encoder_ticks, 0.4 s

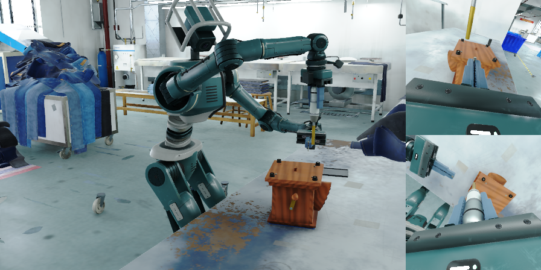R joints 120 22 -111 64 -61 92 -12, 561 -151 372, 3 3 -100, 77 -64 0, 31. L joints 43 18 -49 75 -56 48 -80, 528 -71 204, 8 -100 -4, -100 -8 0, 2. Torso joints 393. Base. Camera 816 -1626 623, -41 88 -24, 91 42 -2
3410,2299,784,2780,1352,3093,1913,31,2543,2252,1492,2900,1406,2593,1133,2,393,0,0,2048

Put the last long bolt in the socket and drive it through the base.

3425,2237,813,2802,1373,3094,2001,0,2542,2252,1492,2900,1406,2593,1133,5,393,0,0,2048
